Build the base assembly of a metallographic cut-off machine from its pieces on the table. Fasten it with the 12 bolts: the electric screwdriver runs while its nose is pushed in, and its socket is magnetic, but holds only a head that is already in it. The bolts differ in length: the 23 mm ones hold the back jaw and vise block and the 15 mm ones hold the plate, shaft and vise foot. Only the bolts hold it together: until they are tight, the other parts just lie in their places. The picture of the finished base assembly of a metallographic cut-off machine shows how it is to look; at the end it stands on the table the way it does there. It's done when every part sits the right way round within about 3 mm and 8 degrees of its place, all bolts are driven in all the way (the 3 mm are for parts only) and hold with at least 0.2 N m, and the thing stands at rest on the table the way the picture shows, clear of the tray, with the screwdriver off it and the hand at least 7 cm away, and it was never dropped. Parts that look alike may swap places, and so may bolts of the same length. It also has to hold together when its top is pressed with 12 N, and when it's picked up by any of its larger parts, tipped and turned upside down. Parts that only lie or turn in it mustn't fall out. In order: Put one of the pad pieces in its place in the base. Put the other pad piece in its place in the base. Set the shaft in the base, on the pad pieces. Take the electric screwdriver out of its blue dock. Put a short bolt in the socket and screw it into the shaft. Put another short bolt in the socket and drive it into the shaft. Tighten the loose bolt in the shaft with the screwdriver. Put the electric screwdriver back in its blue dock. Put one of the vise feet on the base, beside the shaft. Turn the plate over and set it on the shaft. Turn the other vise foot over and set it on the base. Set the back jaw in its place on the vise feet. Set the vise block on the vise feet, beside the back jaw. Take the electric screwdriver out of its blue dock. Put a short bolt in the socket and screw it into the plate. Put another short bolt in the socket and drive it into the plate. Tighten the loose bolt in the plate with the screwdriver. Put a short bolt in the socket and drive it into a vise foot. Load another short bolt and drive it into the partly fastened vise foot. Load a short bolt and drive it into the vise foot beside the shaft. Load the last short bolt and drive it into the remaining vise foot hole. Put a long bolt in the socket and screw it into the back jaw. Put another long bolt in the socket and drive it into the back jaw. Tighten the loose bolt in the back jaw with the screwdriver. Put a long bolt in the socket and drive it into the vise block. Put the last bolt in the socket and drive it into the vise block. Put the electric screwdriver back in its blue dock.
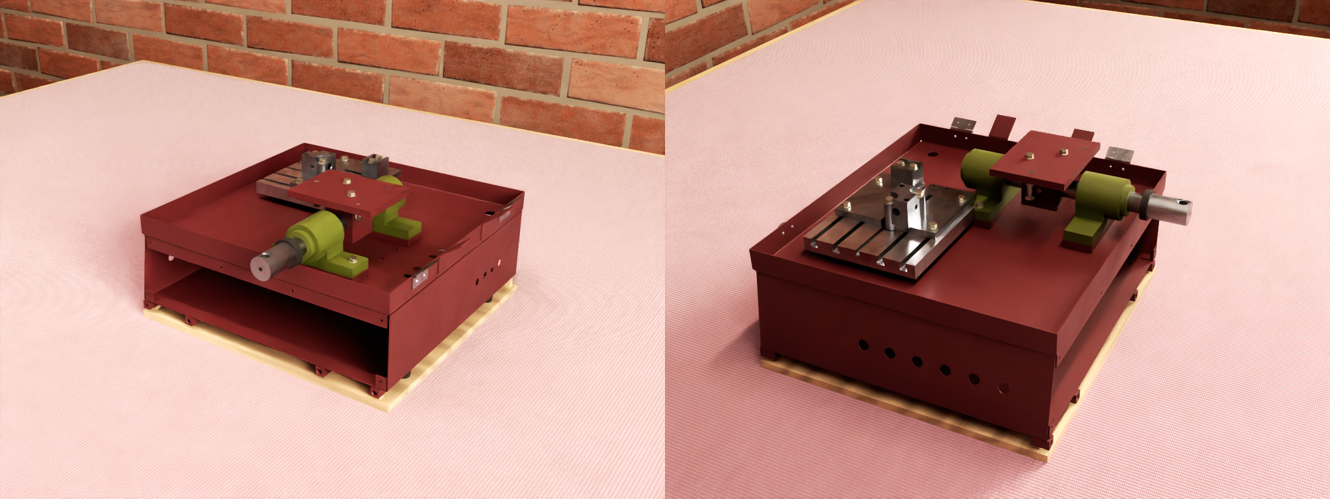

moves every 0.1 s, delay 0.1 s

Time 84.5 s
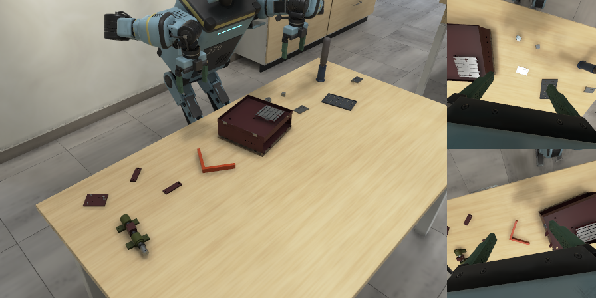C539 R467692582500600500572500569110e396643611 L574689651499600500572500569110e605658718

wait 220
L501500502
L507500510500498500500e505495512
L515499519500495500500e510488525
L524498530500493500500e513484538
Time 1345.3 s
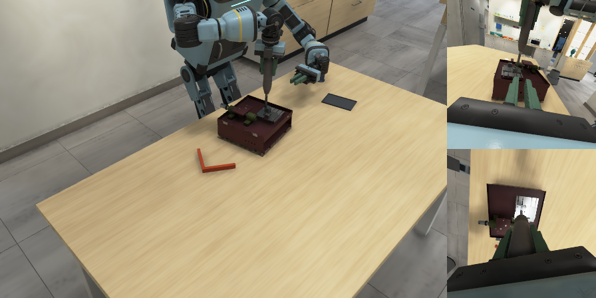C539 R541687599500600500596500473036e466637584 L574716636429503430430499572013e605708751

hold
R500503500
R499503500
hold
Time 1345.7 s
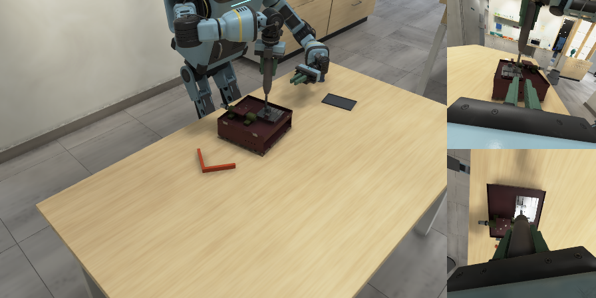C539 R541687599500600500596500473036e466637584 L574716636428503430430499572013e605708751

R499503500
hold
hold
hold
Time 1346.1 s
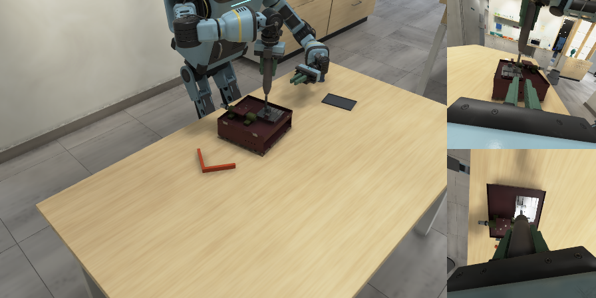C539 R541687599501600500596499473036e466638584 L574716636429503430430499572013e605708751

R500503500
hold
hold
R500504501
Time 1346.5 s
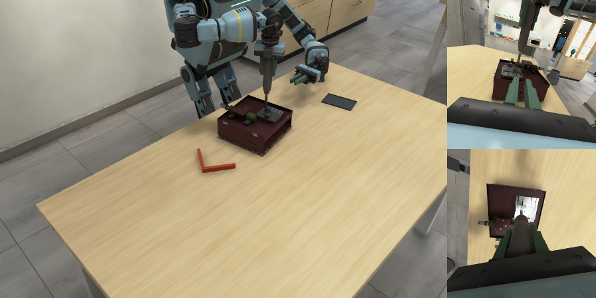C539 R541687599501600500596499473036e466638584 L574716636428503430430499572013e605708751

hold
hold
R500503500
hold
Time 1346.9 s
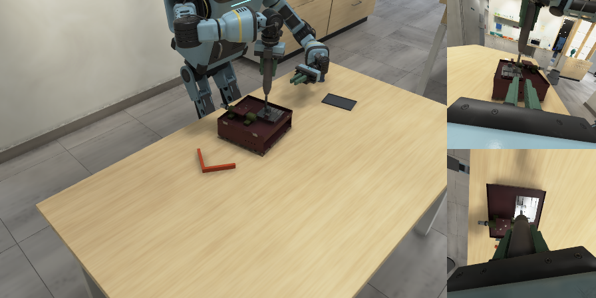C539 R541688599500600500596499473036e466638584 L574716636428503430430499572013e605708751

hold
hold
hold
hold
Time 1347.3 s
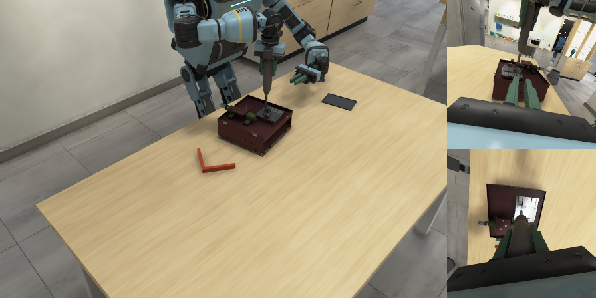C539 R541688599500600500596500473036e466638584 L574716636429503430430499572013e605708751

hold
R500503500
hold
hold
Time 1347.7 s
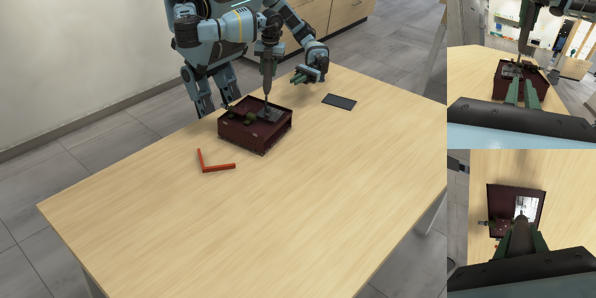C539 R541688599500600500596500473036e466638584 L574716636428503430430499572013e605708751

hold
R500503500
hold
hold
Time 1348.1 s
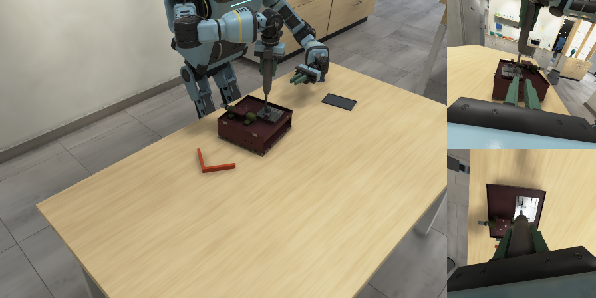C539 R541688599500600500596500473036e466638584 L574716636428503430430499572013e605708751

hold
hold
R500503500
hold
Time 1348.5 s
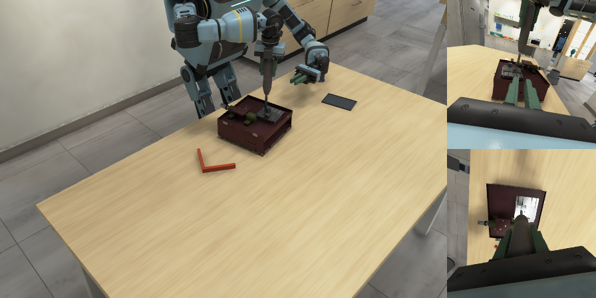C539 R541688599500600500596500473036e466638584 L574716636429503430430499572013e605708751

R501503500
hold
R500503500
hold
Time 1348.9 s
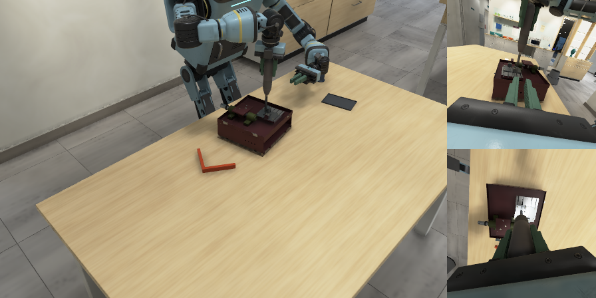C539 R542688599500600500596500473036e466638584 L574716636428503430430499572013e605708751

hold
hold
hold
hold
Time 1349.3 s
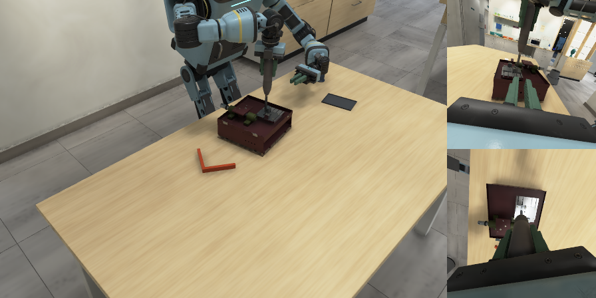C539 R541688599500600500596500473036e466638584 L574716636428503430430499572013e605708751

hold
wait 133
R500502500 L501500500
R501496500 L506500506501500499500
R502487501 L513498513502500497500
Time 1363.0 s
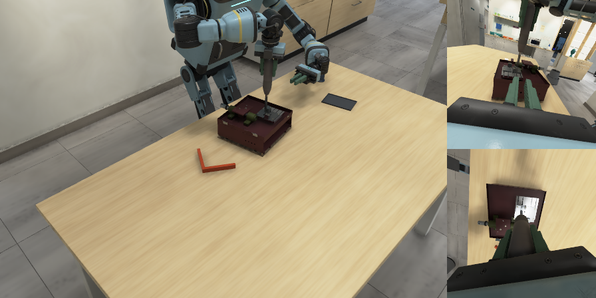C539 R541688599500600500596500473036e466638584 L575716636428504430430499572013e605708751

R512486511e513490503 L521494522507500493500
R523489524 L527489531512500487500
R530496533 L532488535515501484500
R533498536 L533489536517501483500
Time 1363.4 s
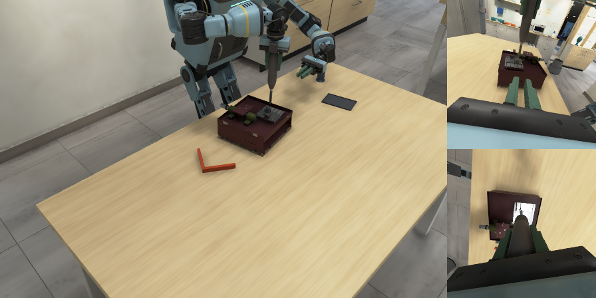C539 R548684606500600500596500473036e472635585 L584713647430523432430500571013e613699760

R531498534e538494511 L533487535517500483500
R527498530 L533485535517500483500
R521498524 L534485535517501482500
R516496517 L537483535517501482500
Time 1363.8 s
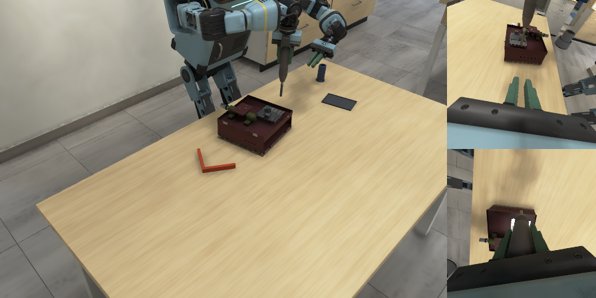C539 R561683620500600500596500473036e488633590 L599707662440555442430500572013e623680770

R509499509 L537485536517500483500e507466512
R503499503 L538485537517500482500
L539486538517501482500
L538487538517501483500
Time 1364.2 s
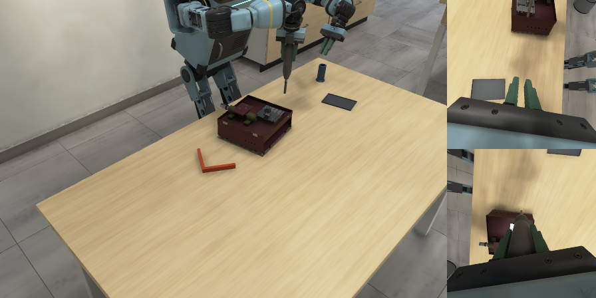C539 R564683623500600500596500473036e493633593 L615701678459582459430500572013e627665776

L538485538518500483500
L538483538518500482500
L536482537517501483500
L532483534516501484500
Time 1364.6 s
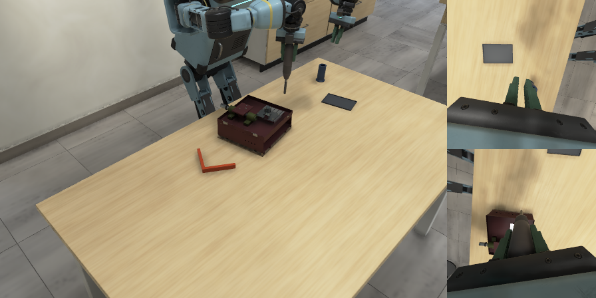C539 R564683623500600500596500473036e493633592 L632694695483597483430500571013e627657779

L525487526512501487500
L518491518509501491500
L510496509505500496500
L504499502502500499500
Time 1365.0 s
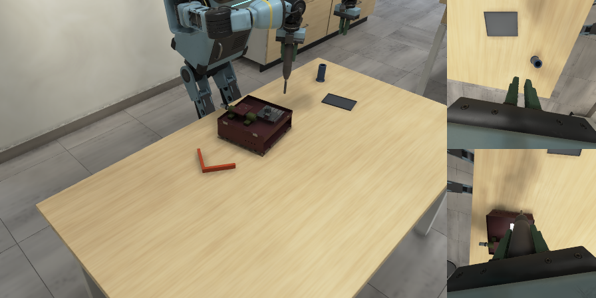C539 R564683623500600500596500473036e493633592 L642689705499600499430500572013e627653780

hold
hold
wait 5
B499502500
B499506500
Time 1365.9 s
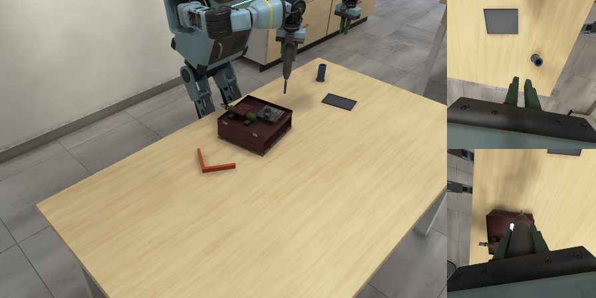C539 R564683623500600500596500473036e493633592 L642689705499600500430500572013e628653779

B498510500
B497513500
B496517500
B495520500
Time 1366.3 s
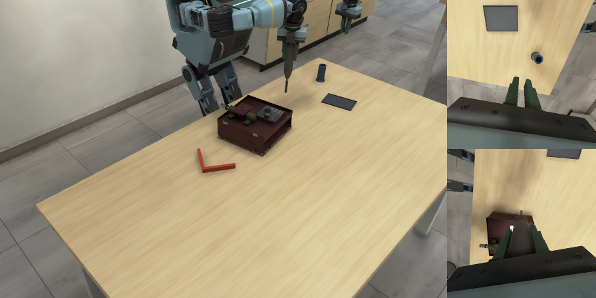C539 R566683626500600500596500473036e495633596 L644689709499600500431500572013e630653782

B494523500
B494526500
L500500501 B494528499
B493531499
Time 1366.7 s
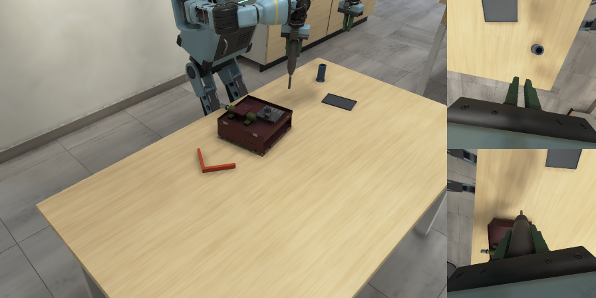C539 R571683635500600500596500473036e501633604 L649689717499600500431500572013e635653791

B492533500
B492534500
B491536500
B491538499
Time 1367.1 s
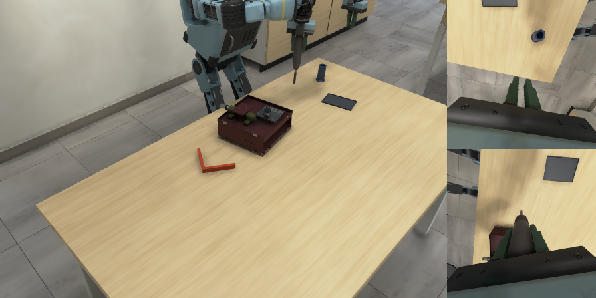C539 R579683647500600500596500473036e508633617 L657689729499600500431500572013e643653803

B491538499
B491538500
B491539500
B491539500
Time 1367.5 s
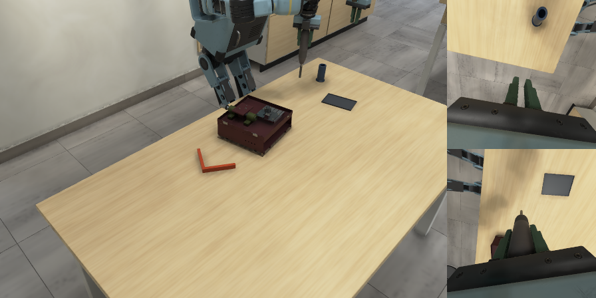C539 R588683662500600500596500472036e517633631 L666689744499600500431500572013e652653817

B491538500
B491537500
B491536499
B492534499
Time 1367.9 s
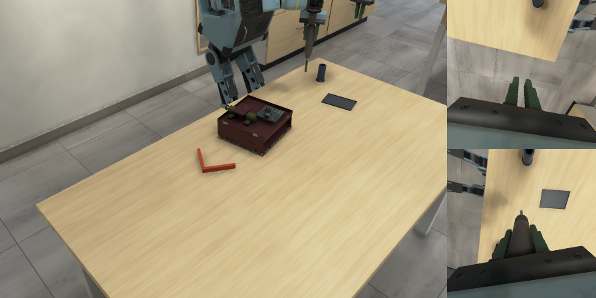C539 R597683676500600500596500472036e526633646 L675689758499600500431500572013e661653832

B492533500
B493531500
B494528500
B494525500
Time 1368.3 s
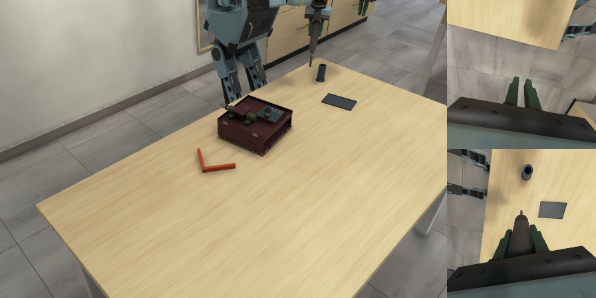C539 R604683689500600500596500472036e533633658 L683689771499600499431500572013e668653844

B494522500
B495519499
B496516499
B497513500
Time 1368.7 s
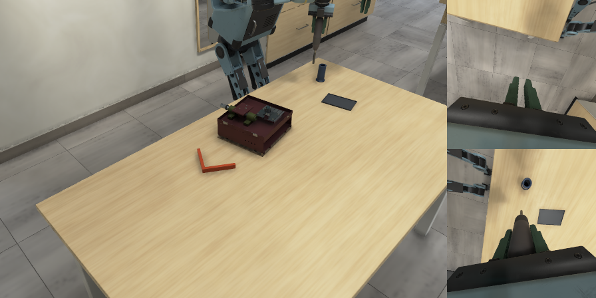C539 R610683698500600500596500472036e539633667 L688689779499600499431500572013e674653853

B498510500
B499506500
hold
hold
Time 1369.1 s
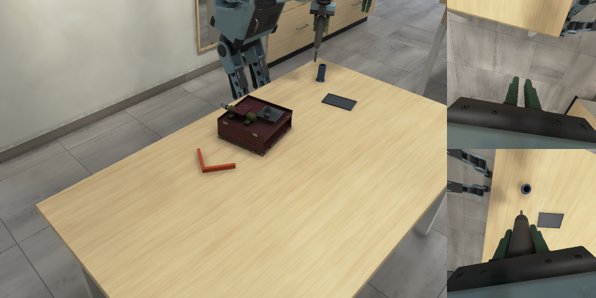C539 R612683701500600500596500472036e541633671 L691689783499600499431500572013e676653857

hold
hold
hold
hold
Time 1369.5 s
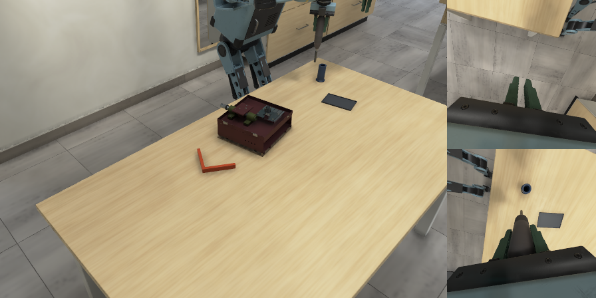C539 R612683701500600500596500472036e541633671 L691689783499600500431500572013e676653857

hold
hold
hold
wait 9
R503499503
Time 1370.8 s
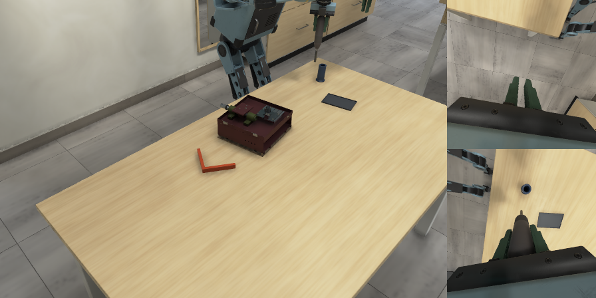C539 R612683701500600500596500472036e541633671 L691689783499600500431500572013e676653857

R510501511
R518504519
R525505526
R526505527
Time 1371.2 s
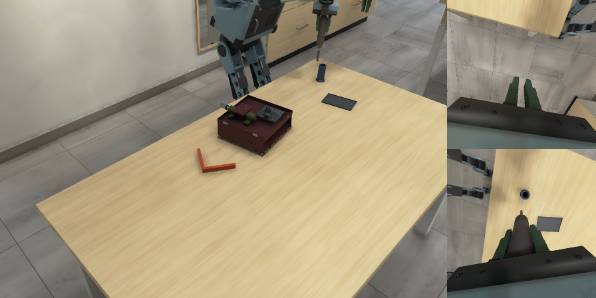C539 R617685707500600500596500472036e546633673 L691689783499600500431500572013e676653857

R521504522
R514503515
R508502508
R504501505
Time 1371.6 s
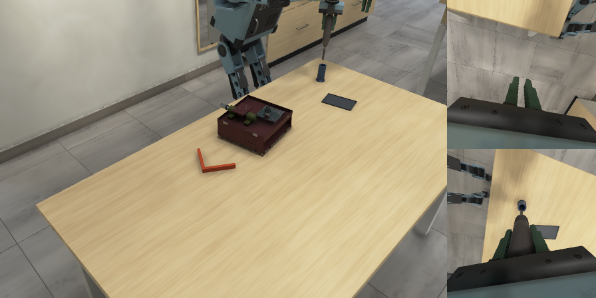C539 R626687715500600500596500472036e557635680 L691689783499600500431500572013e676653857

R503500504
R502499503
hold
hold
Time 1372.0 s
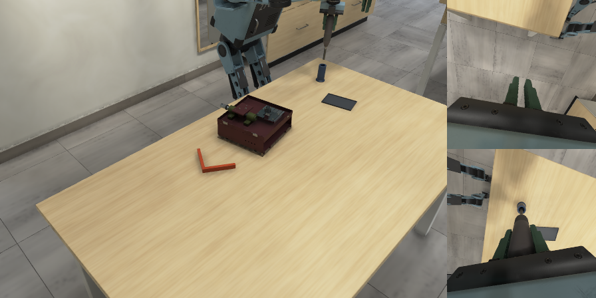C539 R627687717500600500596500472036e558635681 L691689783499600500431500572013e676653857

R500499500
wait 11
R500506500e500500500
R501516500
R501526500
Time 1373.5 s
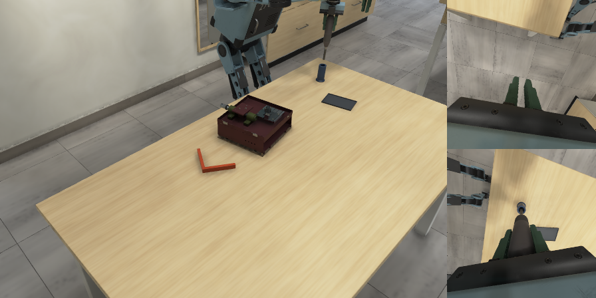C539 R627689717500600500596500472036e558635681 L691689783499600500431500572013e676653857

R500532500
R499534500
R498533498
R498528499e500513499
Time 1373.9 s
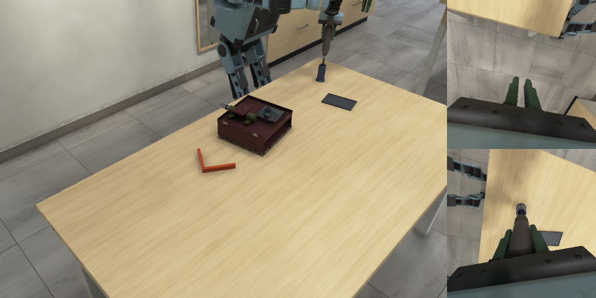C539 R627702717500600500596500472036e559643681 L691689783499600500431500572013e676653857

R499522500
R500514501
R500510501
R500506501
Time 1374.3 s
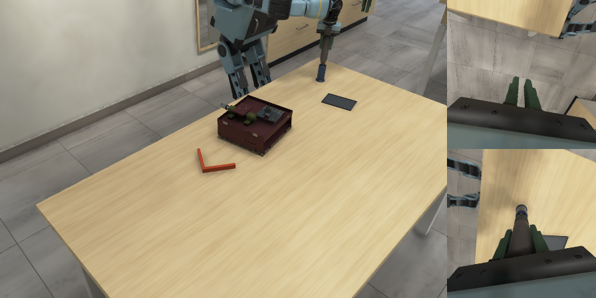C539 R627713716500600500596500472036e559648680 L691689783499600500431500572013e676653857

R499504500
hold
R500500500
hold
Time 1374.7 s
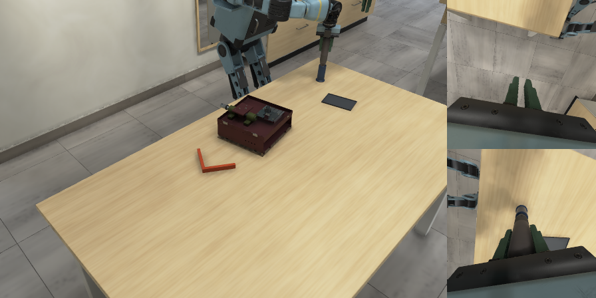C539 R627715716501600500596499472036e559649680 L691689783499600500431500572013e676653857

hold
R499499500
hold
hold
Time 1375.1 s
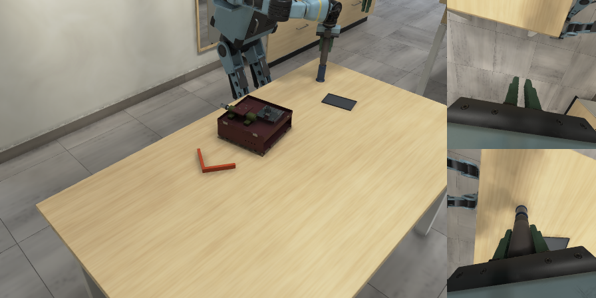C539 R627715717501600500596499472036e559649680 L691689783499600500431500572013e676653857

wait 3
R499500500500499501522
hold
R500500501500500500500
hold
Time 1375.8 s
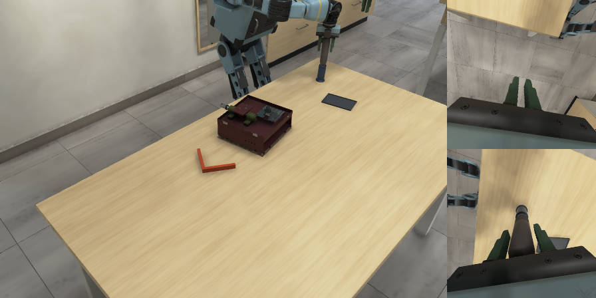C539 R626715716500600500596500473057e559649680 L691689783499600500431500572013e676653857

R500498500
R500490499
R501480499
R500469499e499480500
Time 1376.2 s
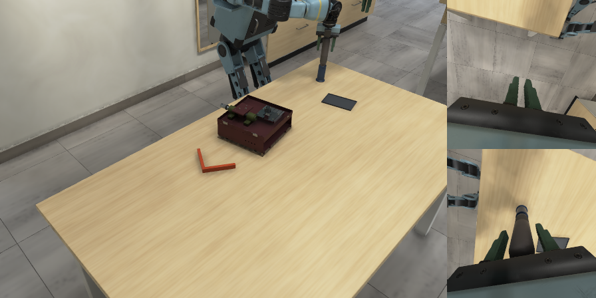C539 R627714717501600500596499473058e559649680 L691689783499600500431500572013e676653857

R499461500
R499458499
R499461499
R500470499
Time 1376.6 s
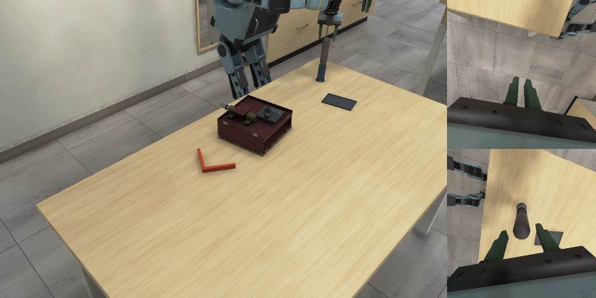C539 R626698716501600500596499473058e558640680 L691689783499600500431500572013e676653857

R501481501
R500492501
hold
hold
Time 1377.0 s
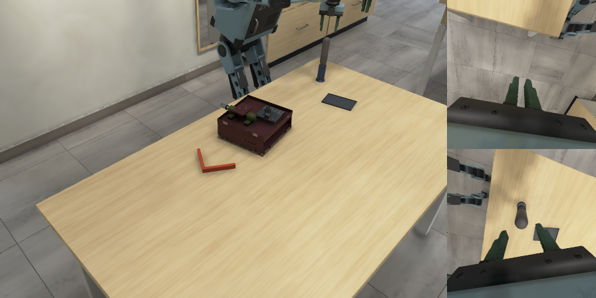C539 R626689716501600500596499473058e558636681 L691689783499600500431500572013e676653857

hold
hold
hold
hold
